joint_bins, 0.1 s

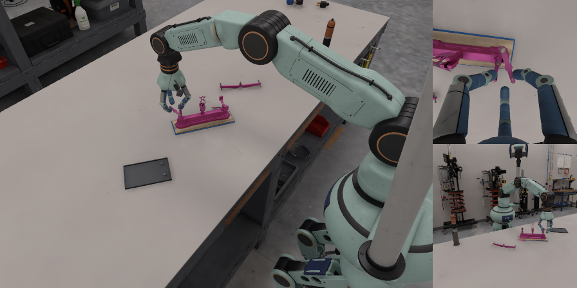R joints -2 58 48 0 65 -29, 658 26 86, 0 1 -100, 85 52 0, 32, tips 0 -24 146, 21 12 147, -20 12 146. Torso joints 253. Base. Camera -14 649 836, 42 -54 -73, -79 -61 -1

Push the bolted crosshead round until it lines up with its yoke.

128 128 128 128 128 128 30 128 128 128 128 128 128 128 128 128 128 128 128 128
